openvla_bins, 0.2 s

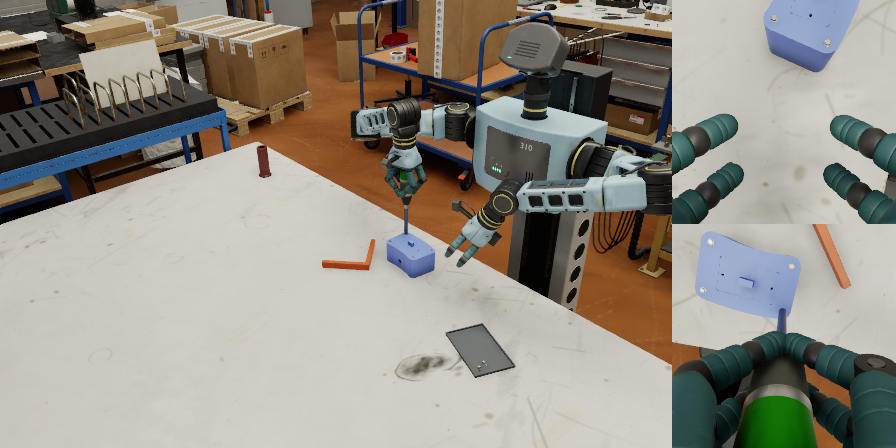R 187 -89 1571, 8 85 51, -75 -29 59, 0, tips 20 -5 125, 19 6 126, -19 10 128, -19 -15 130. L 306 76 1454, -35 62 70, 59 -44 68, 54, tips 19 35 118, 19 -35 118, -19 -35 118, -19 35 118. Base. Camera 929, -6 -86 -51

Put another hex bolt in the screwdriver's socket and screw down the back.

128 128 128 128 128 128 0 128 128 128 128 128 128 128 128 128 128 128 128 128 128 128 128 128 128 124 128 128 128 128 128 128 128 128 128 128 128 128 128 128 128
